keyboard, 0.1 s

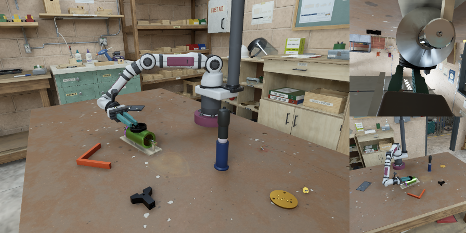R -183 314 785, 66 18 -73, 75 -1 67, 15. Camera 408, -1 35 94, 100 3 0

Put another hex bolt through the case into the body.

> a2 r2 w2
